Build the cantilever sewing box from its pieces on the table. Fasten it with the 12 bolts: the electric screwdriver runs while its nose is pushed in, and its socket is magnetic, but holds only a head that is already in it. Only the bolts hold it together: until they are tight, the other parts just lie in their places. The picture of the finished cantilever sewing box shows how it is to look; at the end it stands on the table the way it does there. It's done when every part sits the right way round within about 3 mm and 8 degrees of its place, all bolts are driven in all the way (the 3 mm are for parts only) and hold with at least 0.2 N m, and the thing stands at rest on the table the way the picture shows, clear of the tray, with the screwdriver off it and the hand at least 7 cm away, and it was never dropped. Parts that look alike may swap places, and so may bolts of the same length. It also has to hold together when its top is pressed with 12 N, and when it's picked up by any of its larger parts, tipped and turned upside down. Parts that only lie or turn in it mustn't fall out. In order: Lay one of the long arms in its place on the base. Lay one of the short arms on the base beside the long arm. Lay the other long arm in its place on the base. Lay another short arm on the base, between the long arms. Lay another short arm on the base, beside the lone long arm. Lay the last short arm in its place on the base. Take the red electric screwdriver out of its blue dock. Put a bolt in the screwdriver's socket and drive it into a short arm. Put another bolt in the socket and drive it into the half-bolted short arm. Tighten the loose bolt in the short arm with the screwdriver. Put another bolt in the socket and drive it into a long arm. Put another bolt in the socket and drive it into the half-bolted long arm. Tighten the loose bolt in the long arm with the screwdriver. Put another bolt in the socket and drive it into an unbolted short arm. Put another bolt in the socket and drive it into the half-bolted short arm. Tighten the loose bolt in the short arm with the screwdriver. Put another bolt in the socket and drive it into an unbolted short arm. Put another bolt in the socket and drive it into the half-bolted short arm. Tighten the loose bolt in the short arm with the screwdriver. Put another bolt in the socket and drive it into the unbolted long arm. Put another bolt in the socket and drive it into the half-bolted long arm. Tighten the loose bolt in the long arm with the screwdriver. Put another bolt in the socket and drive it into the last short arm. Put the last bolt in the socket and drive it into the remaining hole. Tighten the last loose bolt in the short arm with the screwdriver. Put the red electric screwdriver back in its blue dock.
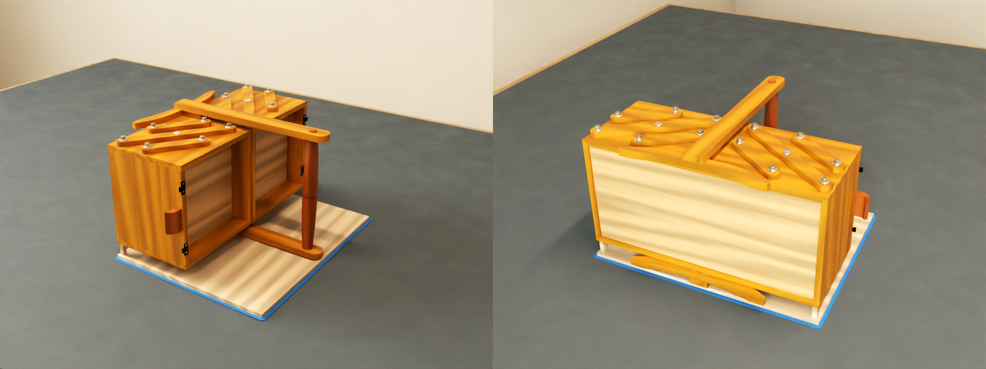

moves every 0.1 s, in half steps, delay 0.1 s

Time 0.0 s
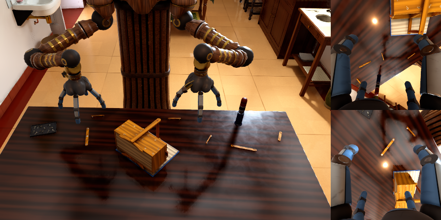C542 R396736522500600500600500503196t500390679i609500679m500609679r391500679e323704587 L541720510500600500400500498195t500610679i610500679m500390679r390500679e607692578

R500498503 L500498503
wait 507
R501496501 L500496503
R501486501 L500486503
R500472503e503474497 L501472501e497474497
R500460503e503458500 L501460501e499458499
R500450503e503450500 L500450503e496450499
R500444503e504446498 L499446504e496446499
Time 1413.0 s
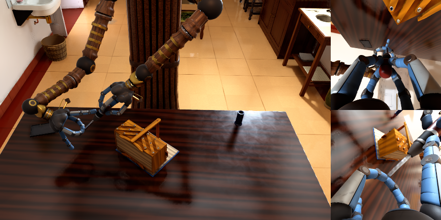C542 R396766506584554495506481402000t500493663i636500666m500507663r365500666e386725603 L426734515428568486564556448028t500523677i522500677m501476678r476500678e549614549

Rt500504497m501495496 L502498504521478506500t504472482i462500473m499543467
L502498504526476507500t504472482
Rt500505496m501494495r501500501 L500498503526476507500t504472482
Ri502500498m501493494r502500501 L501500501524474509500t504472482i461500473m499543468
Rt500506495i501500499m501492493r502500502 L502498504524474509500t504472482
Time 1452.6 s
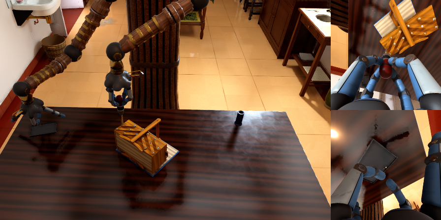C542 R313793556498598521487479597011t500485663i644500660m500515663r354500657e359724636 L446723517497600504587505451028t500523677i522500677m501476678r476500678e535606551

Lt503473483
Lt503473483
Lt503473483
Lt503473483
Lt503473483
Lt503473483
Lt503473483
Lt503473483
Lt503473483
Lt503473483
Lt503473483
Lt503473483
Lt503473483
Lt503473483
Lt503473483
L503498503t503473483
L503494503t503473483
L503492503t503473483i461499472
L500488503t503473483
L500484503t503473483
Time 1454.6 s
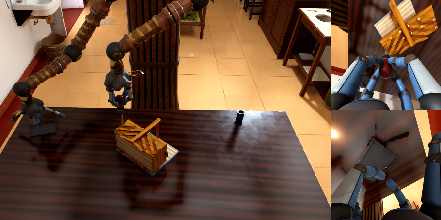C542 R313793556498598521487479597011t500485663i644500660m500515663r354500657e359724636 L446722517497600504587505451028t500523677i522500677m501476678r476500678e535606551

L503482503t503473483m500543468
Lt503473483
L503494503t503473483m500542469
Lt503473483r536499476
Lt503473483i461500471
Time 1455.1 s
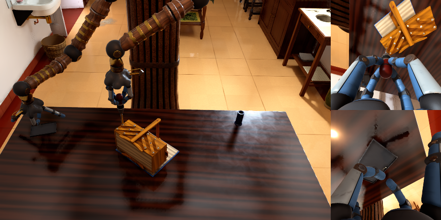C542 R313793556498598521487479597011t500485663i644500660m500515663r354500657e359724636 L446720517497600504587505451028t500523677i522500677m500476678r476500678e535604551

Lt503473483m501543469
Lt503473483
Lt503473483i461499472
Lt503473483
Lt503473483
Lt503473483
Lt503473483
Lt503473483
Lt503473483
Lt503473483
Lt503473483
Lt503473483
Lt503473483
Lt503473483
Lt503473483
Lt503473483
Lt503473483
Lt503473483
Lt503473483
Lt503473483
Lt503473483
Lt503473483
Lt503473483
Lt503473483
Lt503473483
Lt503473483
Lt503473483
Lt503473483
Lt503473483
Lt503473483r536499475
Lt503473483
Lt503473483
Lt503473483
Lt503473483
Lt503473483
Lt503473483
Lt503473483
Lt503473483
Lt503473483
Lt503473483
Lt503473483
Lt503473483
Lt503473483
Lt503473483
Lt503473483
Lt503473483
Lt503473483
Lt503473483
Lt503473483
Lt503473483
Lt503473483
Lt503473483
Lt503473483
Lt503473483
Lt503473483
Lt503473483
Lt503473483
Lt503473483
Lt503473483
Lt503473483
Lt503473483
Lt503473483
Lt503473483
Lt503473483
Lt503473483
Lt503473483
Lt503473483
Lt503473483
Lt503473483
Lt503473483
Lt503473483
Lt503473483
Lt503473483
Lt503473483
Lt503473483
Lt503473483
Lt503473483
Lt503473483
Lt503473483
Lt503473483
Lt503473483
Lt503473483
Lt503473483
Lt503473483
Lt503473483
Lt503473483
Lt503473483
Lt503473483
Lt503473483
R501504501t500501499i502500498m500499499 Lt503473483
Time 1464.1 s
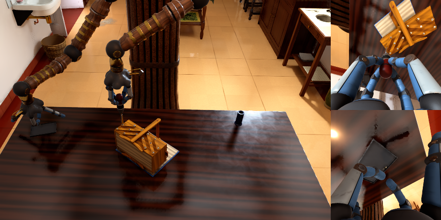C542 R313793556498598521487479597011t500485663i644500660m500515663r354500657e359724636 L446720517497600504587505451028t500523677i522500677m500476678r476500678e535604551

R500516503t500503498i500500499m500495497r503500503 Lt503473483
R496528504t500506496i497500503m500490494r507500506 Lt503473483
R495534506t500508494i494500505m500488491r507500506 Lt503473483
R496532504t500498502i507500494m500503503r497500497 Lt503473483
R497528503t500496504i506500495 Lt503473483
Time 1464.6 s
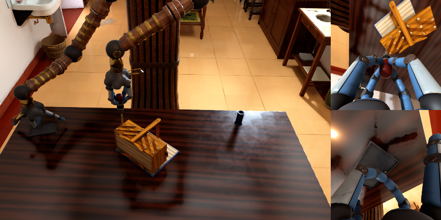C542 R312800556498598521487479597000t500491659i639500664m500507657r360500663e360724635 L446720517497600504587505451028t500523677i522500677m500476678r476500678e535604551

R499522504 Lt503473483
R502514504i502500498r498500498 Lt503473483
R503508503 Lt503473483
Lt503473483
Lt503473483
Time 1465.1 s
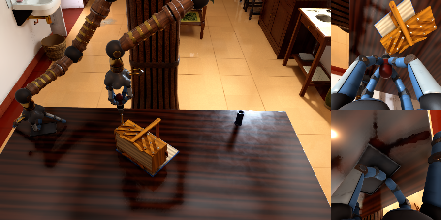C542 R312805556498598521487479597007t500487662i645500658m500513663r354500657e361725634 L446720517497600504587505451028t500523677i522500677m500476678r476500678e535604551

Lt503473483
Rt500499501 Lt503473483
Lt503473483
Lt503473483
Lt503473483
Lt503473483
Rt500500501m500499500 Lt503473483
Rt500504501m500495500 Lt503473483
Lt503473483
Rt500505500m500495500 Lt503473483
R503492503t500500499m500499499r500500501 Lt503473483
R502496504t500501498i495500504m500497497r505500504 Lt503473483
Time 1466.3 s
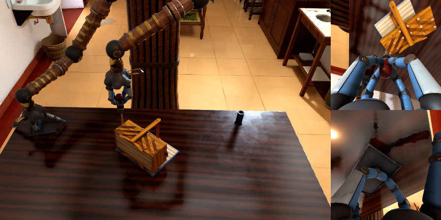C542 R312805556498598521487479597000t500490664i646500658m500510664r354500657e361725635 L446720517497600504587505451028t500523677i522500677m500476678r476500678e535604551

R502504504i493500506r507500506 Lt503473483
Rt500503498i492500506m500496497 Lt503473483
R501498501i492500506m500496498 Lt503473483
Ri494500504r498500498 Lt503473483
Ri495500503 Lt503473483
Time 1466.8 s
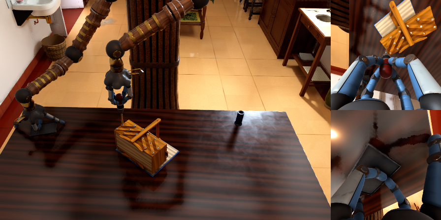C542 R312805556498598521487479597000t500490663i637500665m500510663r364500666e361725635 L446720517497600504587505451028t500523677i522500677m500476678r476500678e535604551

Ri497500502r497500498 Lt503473483
Lt503473483
Re559528459 Lt503473483
Lt503473483
R507502507501502501500 Lt503473483
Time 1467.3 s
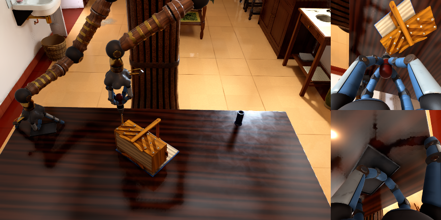C542 R311805556498598520487480597000t500490663i632500668m500510663r363500666e364726633 L446720517497600504587505451028t500523677i522500677m500476678r476500678e535604551

Lt503473483m500542469
Lt503473483
Lt503473483i461500472
R504494496 Lt503473483
R507492487497500500500 Lt503473483
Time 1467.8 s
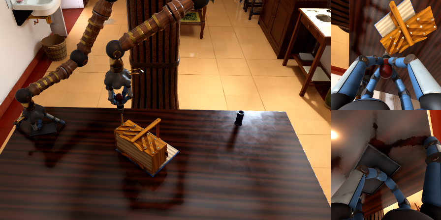C542 R312805556498598520488479597000t500490663i632500668m500509663r363500665e369729630 L446720517497600504587505451028t500523677i522500677m500476678r476500678e535604552

R509494481489500500500 Lt503473483
R511496483480500498500 Lt503473483
R511498485474500498500 Lt503473483
R508500486474500498500 Lt503473483
R507502490484500499500 Lt503473483
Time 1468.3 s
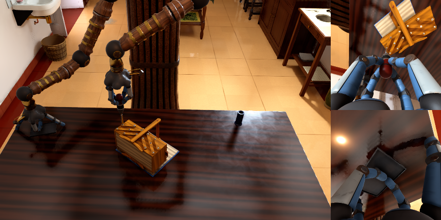C542 R314805551499600508488492599000t500490663i632500668m500510663r363500665e373732633 L446720517497600504587505451028t500523677i522500677m500476678r476500678e535604552

R505504494493500499500t500502499m500497498 Lt503473483
Rt500501500m500499500 Lt503473483
Rt500499500m500501500r499500500 Lt503473483
Rt500498500m500502500 Lt503473483
Rt500497500m500503500 Lt503473483
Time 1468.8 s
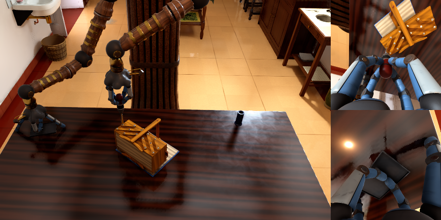C542 R314805549500600500488500599000t500490663i632500668m500510663r363500665e375733635 L446720517497600504587505451028t500523677i522500677m500476678r476500678e535604551

R503500503t500497500m500503500 Lt503473483
Rt500495500i503500498m500505500r498500499 Lt503473483
Ri507500495r495500496 Lt503473483m501543469
Ri508500494r494500495 Lt503473483
Ri511500492r495500495 Lt503473483
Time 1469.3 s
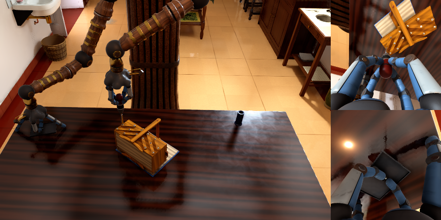C542 R315806549499600500488500599011t500484663i635500666m500515663r360500663e375733635 L446720517497600504587505451028t500523677i522500677m500476678r476500678e535604552

Rt500499500r495500496 Lt503473483i462499473
Rr496500496 Lt503473483
R504498501 Lt503473483i461499472
R509496502r495500496 Lt503473483
R513496504 Lt503473483
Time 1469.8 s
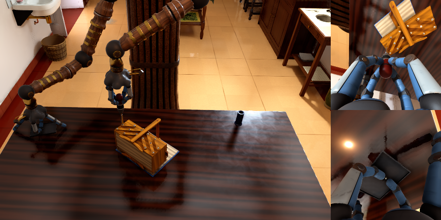C542 R315806549500600500488500599013t500483662i645500658m500516663r358500661e375733635 L446720517497600504587505451028t500523677i522500677m501476678r476500678e535604551

R516496504t500501500 Lt503473483i462499473
R516498504r499500499 Lt503473483
Lt503473483i461499472
Lt503473483
Lt503473483
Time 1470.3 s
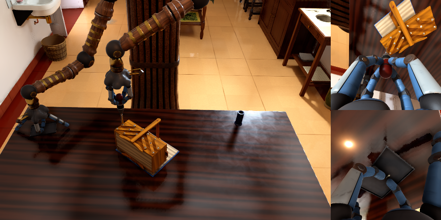C542 R318806549500600500488500599012t500484662i646500658m500516663r354500657e377735636 L446720517497600504587505451028t500523677i522500677m501476678r476500678e535604552

Lt503473483i462499473m500542469
Lt503473483
Lt503473483i461499472
Lt503473483
Rm501501500 Lt503473483
Lt503473483
Lt503473483
Lt503473483
Lt503473483
Lt503473483
Lt503473483
Lt503473483
Lt503473483
Lt503473483
Lt503473483
Lt503473483
Lt503473483
Lt503473483
Lt503473483
Lt503473483
Lt503473483
Lt503473483
Lt503473483
Lt503473483
R501500501 Lt503473483
R500502500 Lt503473483
Rt500499501m499500501 Lt503473483
Lt503473483
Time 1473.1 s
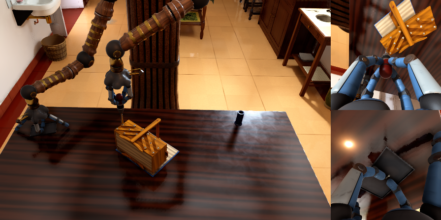C542 R318806549500600500488500599012t500485662i646500658m500516662r354500657e377735635 L446720517497600504587505451028t500523677i522500677m500476678r476500678e535604551

Lt503473483
Rt500503501m500497501 Lt503473483
Rt500504501m500496501 Lt503473483r537499474
R501500501t500504501m500496501 Lt503473483
Rt500504501m500496501 Lt503473483
R503500503t500504500m500496500 Lt503473483
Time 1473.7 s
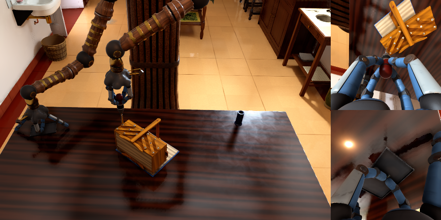C542 R317806549500600500488500599003t500489662i646500658m500511662r354500657e377734635 L446720517497600504587505451028t500523677i522500677m500476678r476500678e535604551

Rt500504500m500495500 Lt503473483
Rt500501499i499500500m500498499r501500501 Lt503473483
Rt500501499i496500504m500497498r505500504 Lt503473483
Ri492500506m500498498r506500505 Lt503473483
Ri493500506r507500506e535506465 Lt503473483
